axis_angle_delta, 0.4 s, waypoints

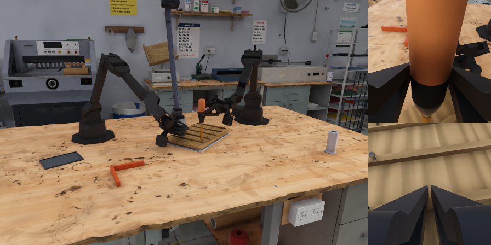R 285 -64 803, -38 66 -65, 86 51 0, 3. L 359 -4 922, 7 -95 -30, -100 -7 0, 30. Camera 1417 -471 1230, -90 33 -29, 34 94 1

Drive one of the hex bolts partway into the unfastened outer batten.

right position: 0.0 -0.1 0.0; rotation: -0.95 0.24 0.18 0.6
left position: 0.1 -0.1 -0.2; rotation: -0.26 -0.06 -0.96 1.4; gripper: 2.0
